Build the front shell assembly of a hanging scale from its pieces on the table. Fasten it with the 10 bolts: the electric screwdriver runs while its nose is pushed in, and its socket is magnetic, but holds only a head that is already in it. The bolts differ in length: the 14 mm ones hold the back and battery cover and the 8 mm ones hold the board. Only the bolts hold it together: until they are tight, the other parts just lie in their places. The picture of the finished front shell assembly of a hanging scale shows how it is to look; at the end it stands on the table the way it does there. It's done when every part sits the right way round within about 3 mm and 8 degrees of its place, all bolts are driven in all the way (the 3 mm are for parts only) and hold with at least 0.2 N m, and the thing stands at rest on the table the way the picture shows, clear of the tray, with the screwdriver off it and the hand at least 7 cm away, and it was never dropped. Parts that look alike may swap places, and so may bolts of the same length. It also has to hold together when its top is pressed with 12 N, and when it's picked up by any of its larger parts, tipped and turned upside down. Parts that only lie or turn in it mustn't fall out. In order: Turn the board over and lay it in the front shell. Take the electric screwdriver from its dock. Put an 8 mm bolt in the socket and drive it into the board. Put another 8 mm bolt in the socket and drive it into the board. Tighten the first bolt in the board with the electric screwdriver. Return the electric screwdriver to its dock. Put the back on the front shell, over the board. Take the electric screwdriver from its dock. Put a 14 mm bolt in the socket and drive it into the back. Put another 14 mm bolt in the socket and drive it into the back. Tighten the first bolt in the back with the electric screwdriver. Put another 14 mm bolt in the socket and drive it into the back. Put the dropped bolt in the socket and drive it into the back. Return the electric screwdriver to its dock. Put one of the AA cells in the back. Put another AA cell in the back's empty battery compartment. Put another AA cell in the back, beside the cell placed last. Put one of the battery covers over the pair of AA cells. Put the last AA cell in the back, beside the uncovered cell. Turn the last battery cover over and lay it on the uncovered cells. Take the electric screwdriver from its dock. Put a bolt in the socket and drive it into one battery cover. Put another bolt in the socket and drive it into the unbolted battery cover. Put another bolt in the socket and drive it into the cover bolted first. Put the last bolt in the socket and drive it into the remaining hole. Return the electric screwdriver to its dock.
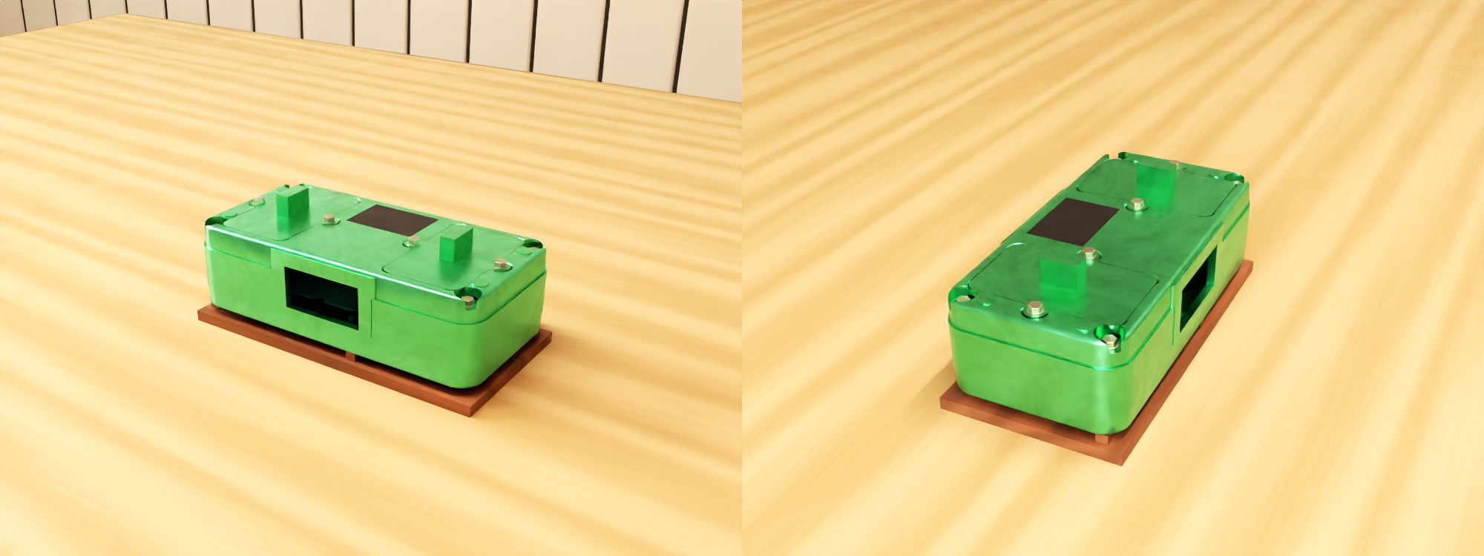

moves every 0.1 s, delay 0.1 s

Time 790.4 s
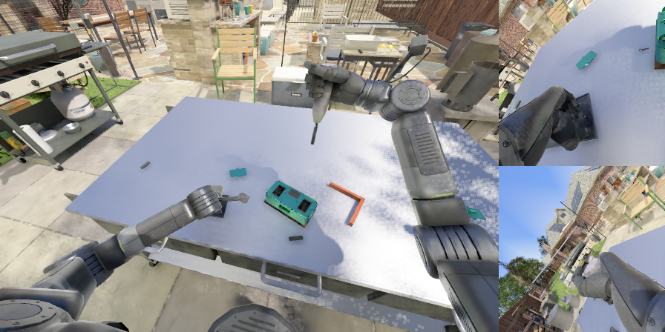C545 R530540362401494485485497599000t537564603i519535572m506533572r491528569l479527569e591589280 L471648344500600502509502400000t517461606i519448608m507456567r490459560l479459554e403613281 E514542

Rm500510484 L500491499i500502499m500500501
L500486500t500498500m500500502r500500501l500501501
Rt497510493 L501485499r500500502l500501502
L501489499t500499500m500500502
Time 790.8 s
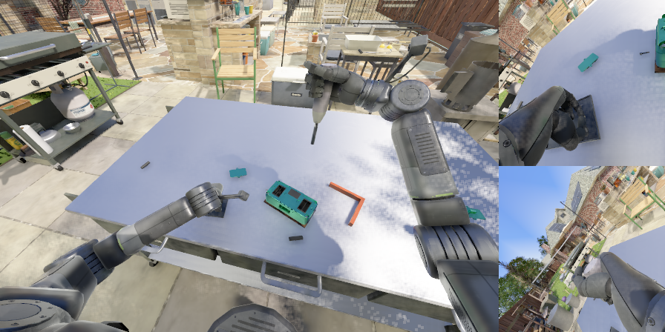C545 R530540362401494485485497599000t537564603i519535572m506533572r491528569l479527569e591589280 L471645344500600502509502400000t517461606i519448608m507456568r490459560l479460555e404613282 E514542

Ri502509479l498513478 Lr500500502
L500498499m500500502l501500501
hold
hold
Rl499513478 Ll500500501
